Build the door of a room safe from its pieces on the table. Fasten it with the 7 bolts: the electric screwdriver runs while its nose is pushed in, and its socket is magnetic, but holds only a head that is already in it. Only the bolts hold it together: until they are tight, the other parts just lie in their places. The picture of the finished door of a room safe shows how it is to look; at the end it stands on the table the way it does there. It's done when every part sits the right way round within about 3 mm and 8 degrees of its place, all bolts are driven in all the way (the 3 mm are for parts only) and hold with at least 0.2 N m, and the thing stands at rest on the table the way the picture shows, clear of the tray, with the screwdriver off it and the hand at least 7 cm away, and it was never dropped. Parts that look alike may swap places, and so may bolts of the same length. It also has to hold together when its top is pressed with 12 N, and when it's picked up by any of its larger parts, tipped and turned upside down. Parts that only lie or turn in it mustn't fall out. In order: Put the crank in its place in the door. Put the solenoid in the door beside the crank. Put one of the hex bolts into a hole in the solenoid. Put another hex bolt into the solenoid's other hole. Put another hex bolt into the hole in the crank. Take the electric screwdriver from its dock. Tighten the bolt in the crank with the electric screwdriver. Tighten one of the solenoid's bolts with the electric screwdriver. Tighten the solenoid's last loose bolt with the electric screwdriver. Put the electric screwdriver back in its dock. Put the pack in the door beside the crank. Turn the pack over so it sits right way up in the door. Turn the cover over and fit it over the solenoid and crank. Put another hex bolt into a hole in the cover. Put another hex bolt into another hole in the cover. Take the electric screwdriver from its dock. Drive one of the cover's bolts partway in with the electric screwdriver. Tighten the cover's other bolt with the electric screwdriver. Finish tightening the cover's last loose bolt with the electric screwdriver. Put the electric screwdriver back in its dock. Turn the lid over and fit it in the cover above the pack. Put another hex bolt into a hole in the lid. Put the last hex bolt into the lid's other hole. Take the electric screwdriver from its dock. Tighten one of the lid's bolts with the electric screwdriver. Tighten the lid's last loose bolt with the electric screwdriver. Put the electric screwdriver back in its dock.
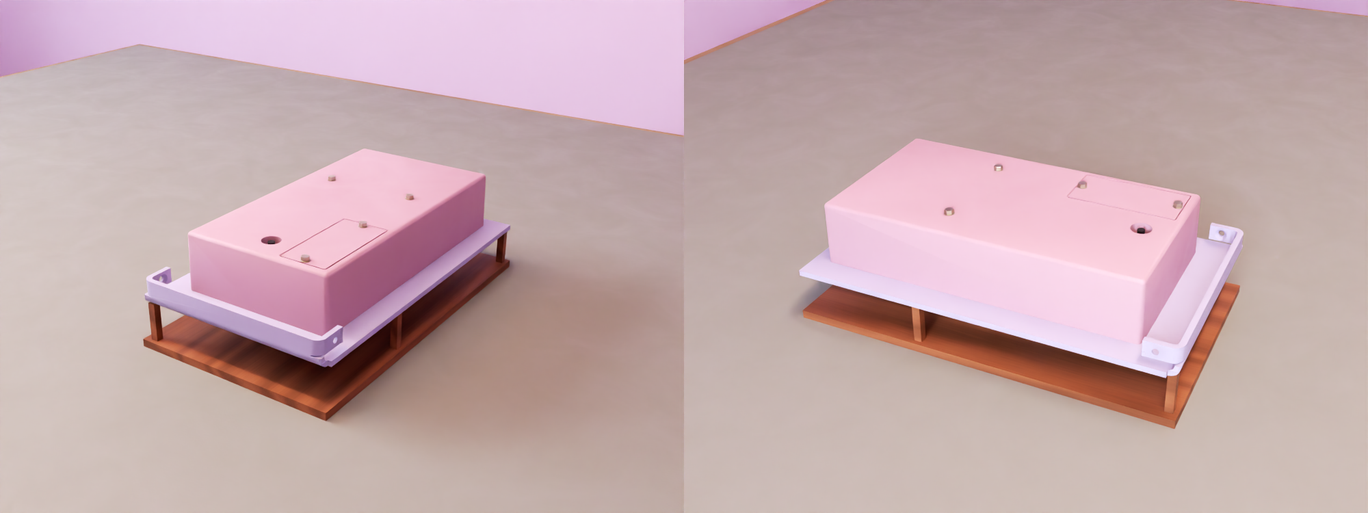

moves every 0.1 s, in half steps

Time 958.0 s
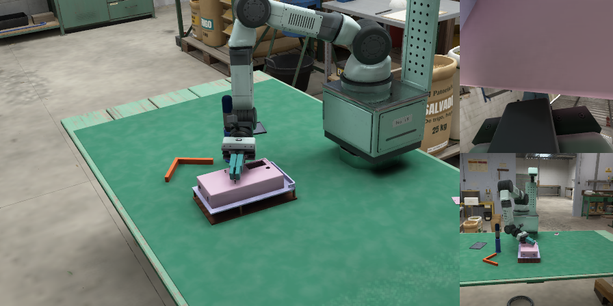C528 R489684572484534407599502484006e509584641

hold
hold
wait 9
R500500500500500502500
R500500500501500504500
hold
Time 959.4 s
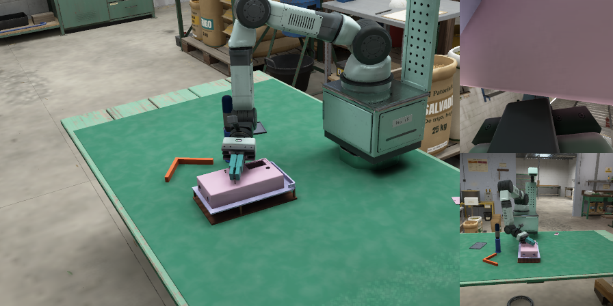C528 R489684572484534407599503484006e509584641

hold
hold
hold
hold
Re500502510
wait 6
R500502500
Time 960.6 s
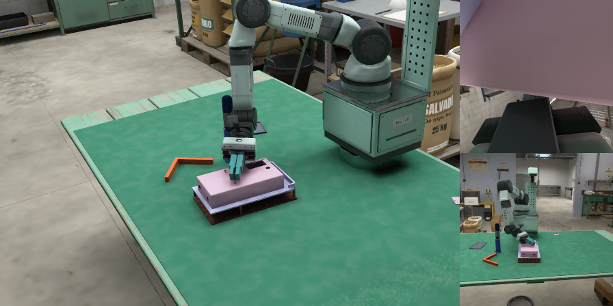C528 R489684572484534407599503484006e509584642

hold
R500504500
hold
R500502500
R500502500
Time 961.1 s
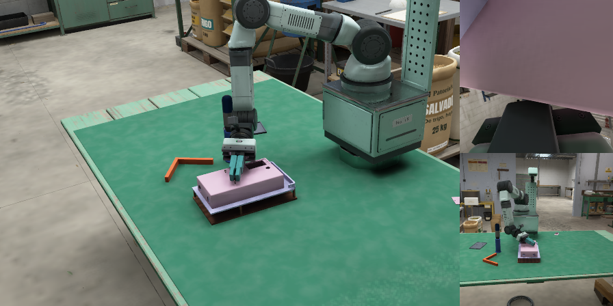C528 R489684572484534407599503484006e509585642

R500504500
R500504500
hold
R500502500
R500504500
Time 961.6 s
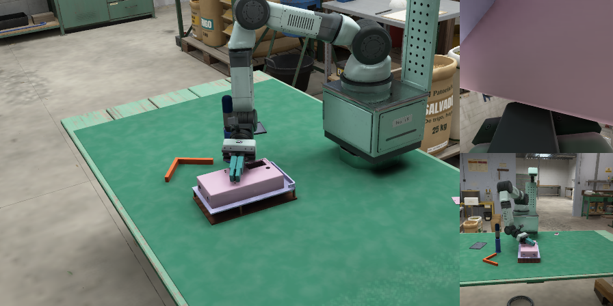C528 R489685572484534407599503484006e509586642

hold
R500502500
R500502500
hold
hold
hold
